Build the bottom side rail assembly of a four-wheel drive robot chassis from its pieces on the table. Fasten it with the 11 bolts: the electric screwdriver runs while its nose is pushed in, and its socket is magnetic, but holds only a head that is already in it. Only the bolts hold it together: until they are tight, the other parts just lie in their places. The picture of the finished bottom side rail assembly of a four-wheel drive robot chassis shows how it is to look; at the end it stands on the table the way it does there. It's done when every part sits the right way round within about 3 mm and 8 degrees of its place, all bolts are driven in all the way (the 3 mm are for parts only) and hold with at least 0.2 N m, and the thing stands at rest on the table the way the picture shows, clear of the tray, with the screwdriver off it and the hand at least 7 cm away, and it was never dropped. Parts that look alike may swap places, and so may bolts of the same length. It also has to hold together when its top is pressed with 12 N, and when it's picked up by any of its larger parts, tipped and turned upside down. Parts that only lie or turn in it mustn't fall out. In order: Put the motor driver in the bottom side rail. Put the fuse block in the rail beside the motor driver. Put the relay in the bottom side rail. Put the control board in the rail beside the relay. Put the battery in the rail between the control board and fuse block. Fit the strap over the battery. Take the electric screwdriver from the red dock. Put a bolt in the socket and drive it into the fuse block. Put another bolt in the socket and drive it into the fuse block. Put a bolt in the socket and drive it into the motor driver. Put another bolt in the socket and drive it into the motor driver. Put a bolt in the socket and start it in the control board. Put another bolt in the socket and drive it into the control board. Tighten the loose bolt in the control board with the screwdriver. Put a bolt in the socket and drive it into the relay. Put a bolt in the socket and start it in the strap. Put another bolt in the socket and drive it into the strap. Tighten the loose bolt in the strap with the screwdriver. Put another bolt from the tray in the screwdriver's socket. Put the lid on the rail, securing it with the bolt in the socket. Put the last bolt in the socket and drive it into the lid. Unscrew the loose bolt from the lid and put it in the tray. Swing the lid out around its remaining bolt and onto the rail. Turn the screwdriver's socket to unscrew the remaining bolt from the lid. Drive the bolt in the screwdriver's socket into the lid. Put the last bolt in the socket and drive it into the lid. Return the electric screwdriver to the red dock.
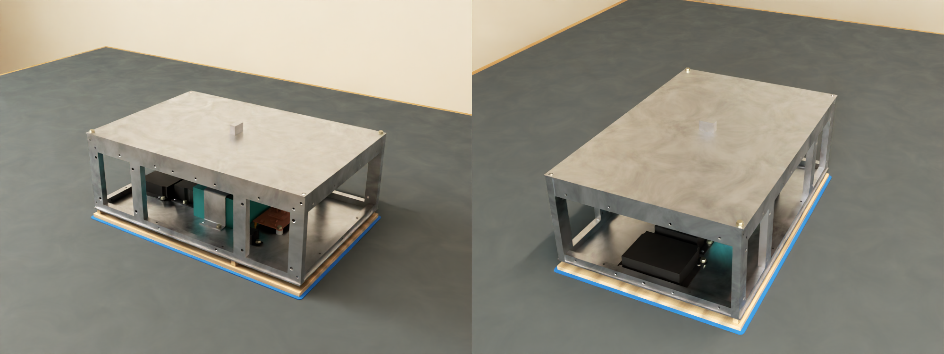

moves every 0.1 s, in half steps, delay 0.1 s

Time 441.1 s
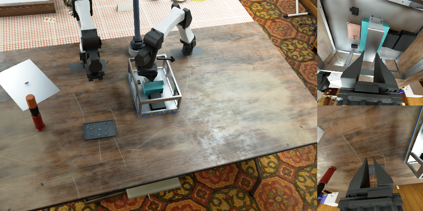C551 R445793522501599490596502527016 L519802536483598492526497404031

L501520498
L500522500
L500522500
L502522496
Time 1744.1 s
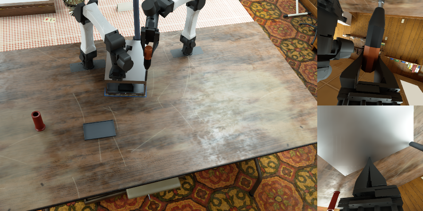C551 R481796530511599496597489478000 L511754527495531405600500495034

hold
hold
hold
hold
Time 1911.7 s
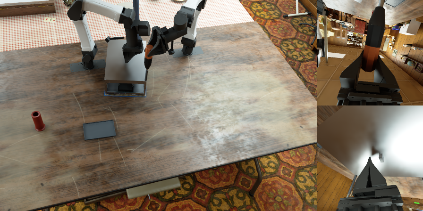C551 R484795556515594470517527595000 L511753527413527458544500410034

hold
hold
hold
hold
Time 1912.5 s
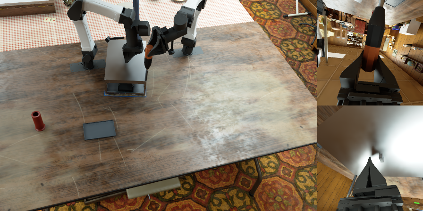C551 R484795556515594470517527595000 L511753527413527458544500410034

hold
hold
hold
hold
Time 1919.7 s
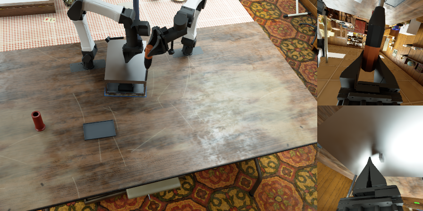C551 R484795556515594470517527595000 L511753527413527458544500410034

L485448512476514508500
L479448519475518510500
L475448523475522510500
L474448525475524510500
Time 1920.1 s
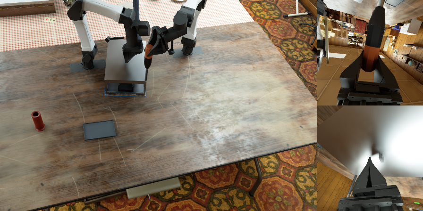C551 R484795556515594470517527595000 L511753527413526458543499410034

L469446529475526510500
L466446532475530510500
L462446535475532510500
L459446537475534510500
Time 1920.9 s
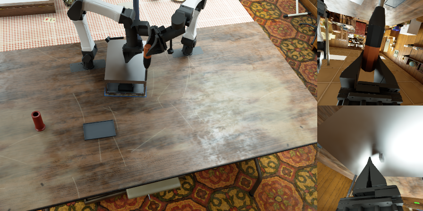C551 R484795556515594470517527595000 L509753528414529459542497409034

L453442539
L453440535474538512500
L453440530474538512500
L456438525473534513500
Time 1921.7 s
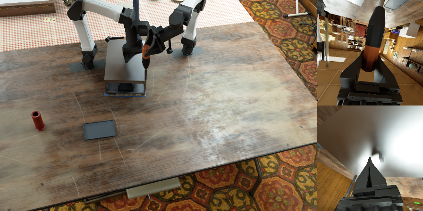C551 R484795556515594470517527595000 L508752527415532459542498409034

L471436492472516515500
L474436485472512515500
L480436478470508514500
L485436472470504514500
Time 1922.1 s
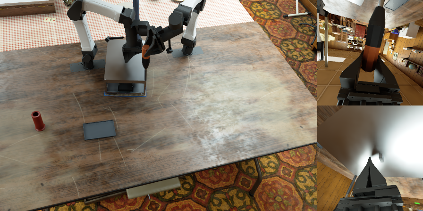C551 R483795556514594470517527595000 L507752526415533460543499409034

L489436463472500515500
L497436458472496515500
L501436453470490514500
L503438450470486514500
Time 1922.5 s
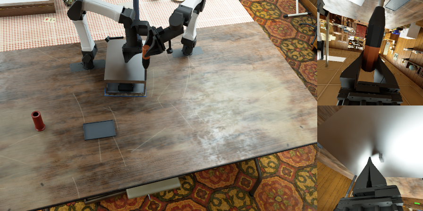C551 R483795556514594470517527595000 L507752526414533461542500409034

L507440445473484513500
L514440442473482513500
L517442439472478515500
L520442438472476515500
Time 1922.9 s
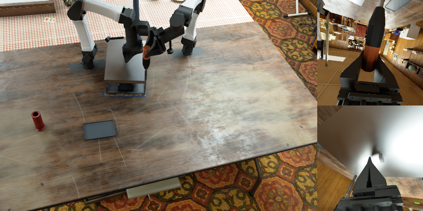C551 R484795556515594470517527595000 L508752525414533461542502409034

L522440439473474513500
L522442439
L523444440473474513500
L524446443
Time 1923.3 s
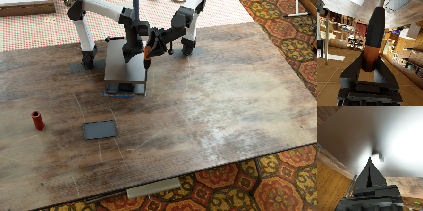C551 R484795556515594470517527595000 L509753525413531461542503409034

L524446443
L523448446
L523448451474474512500
L521448454474478512500
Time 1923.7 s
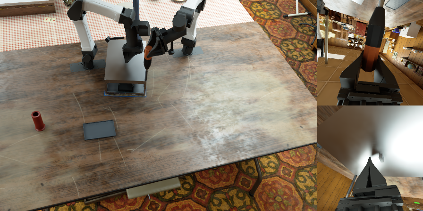C551 R484795556515594470517527595000 L510753526413530460543502410034

L518448460475482510500
L513448466475486510500
L509448473475490510500
L506448479475492510500
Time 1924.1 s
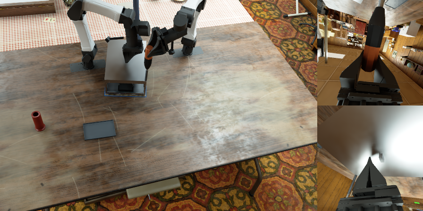C551 R484795556515594470517527595000 L511753526413528459543502410034

L501448485475496510500
L496448489475500510500
L494448495475504510500
L490448493
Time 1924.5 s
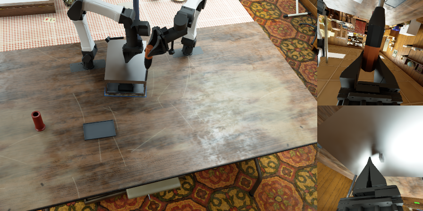C551 R484795556515594470517527595000 L511753527413527458543501410034

L489448490478504509500
L488448489479506507500
L486446488
L484446487476506508500
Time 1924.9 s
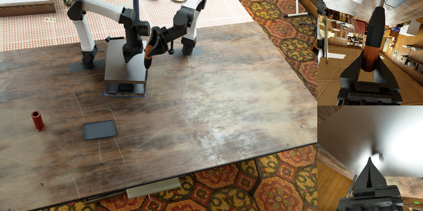C551 R484795556515594470517527595000 L510753527413528459543500410034

L482446487476506508500
L482444487
L482444487
L484442487475506510500
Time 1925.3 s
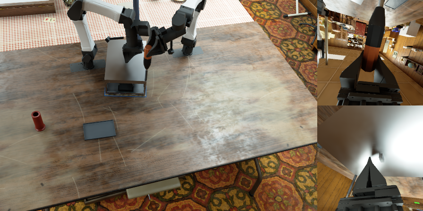C551 R484795556515594470517527595000 L510753526414530459543500410034

hold
hold
hold
hold
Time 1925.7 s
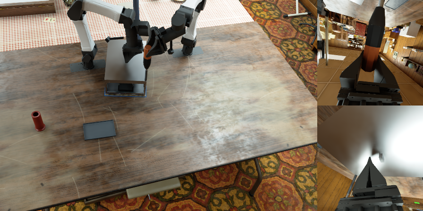C551 R484795556515594470517527595000 L509753526414530460542500409034

hold
hold
hold
hold
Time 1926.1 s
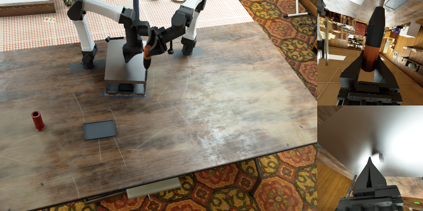C551 R484795556515594470517527595000 L509753526414530460542500409034

hold
hold
hold
hold
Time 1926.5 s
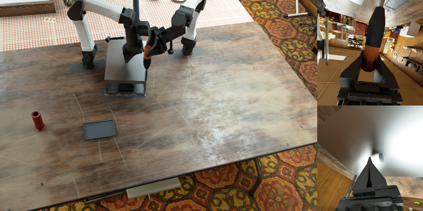C551 R484795556515594471517527595000 L509753526414530460542500409034

hold
hold
hold
hold
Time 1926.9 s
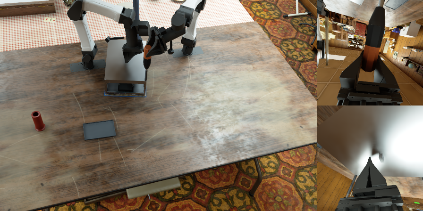C551 R484795556515594471517527595000 L509753526414530460542500409034

hold
hold
hold
hold
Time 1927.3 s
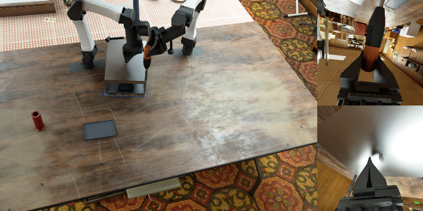C551 R484795556515594471517527595000 L509753526414530460542500409034

hold
hold
hold
hold
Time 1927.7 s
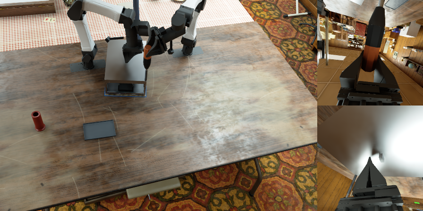C551 R484795556515594471517527595000 L509753526414530460542500409034

hold
hold
hold
hold
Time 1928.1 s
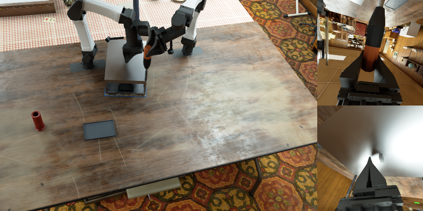C551 R484795556515594471517527595000 L509753526414530460542500409034

hold
hold
hold
hold
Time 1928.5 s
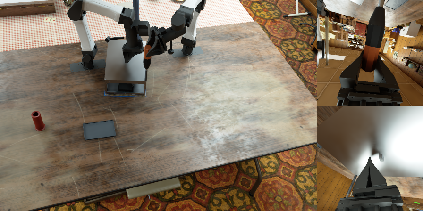C551 R484795556515594471517527595000 L509753526414530460542500409034

hold
hold
hold
hold
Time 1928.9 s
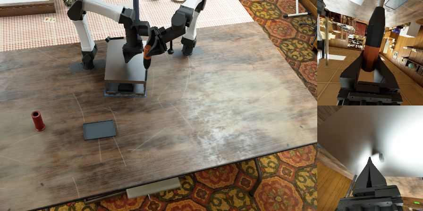C551 R484795556515594471517527595000 L509753526414530460542500409034

hold
hold
hold
hold
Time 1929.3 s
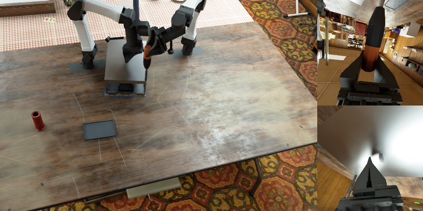C551 R484795556515594471517527595000 L509753526414530460542500409034

hold
hold
hold
hold
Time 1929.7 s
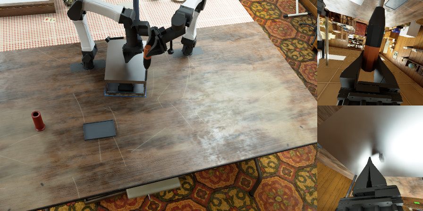C551 R484795556515594471517527595000 L509753526414530460542500409034

hold
hold
hold
hold
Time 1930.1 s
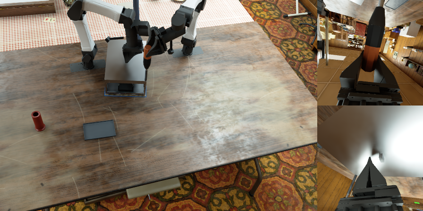C551 R484795556515594471517527595000 L509753526414530460542500409034

hold
hold
hold
hold
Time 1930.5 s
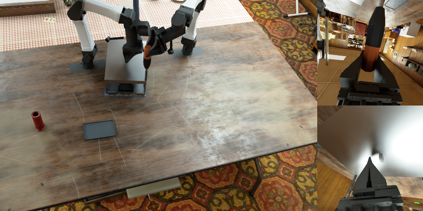C551 R484795556515594471517527595000 L509753526414530460542500409034

hold
hold
hold
hold
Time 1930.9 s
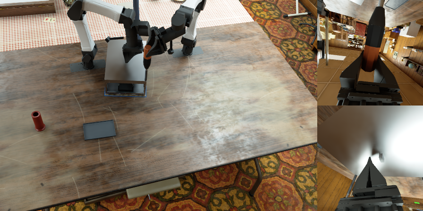C551 R484795556515594471517527595000 L509753526414530460542500409034

hold
hold
hold
hold
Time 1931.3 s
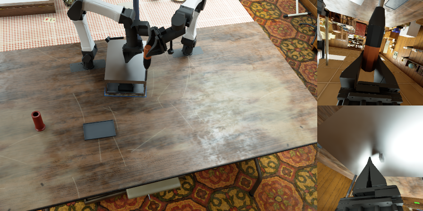C551 R484795556515594471517527595000 L509753526414530460542500409034

hold
hold
hold
hold
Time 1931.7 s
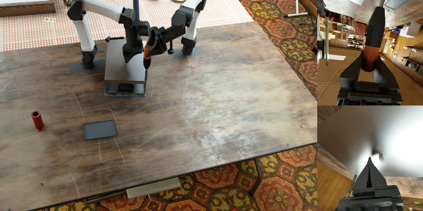C551 R484795556515594471517527595000 L509753526414530460542500409034

hold
hold
hold
hold
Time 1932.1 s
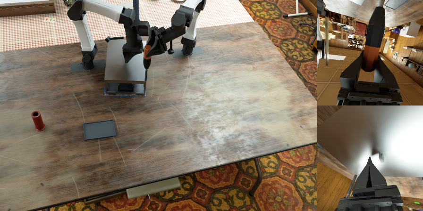C551 R484795556515594471517527595000 L509753526414530460542500409034

hold
hold
hold
hold
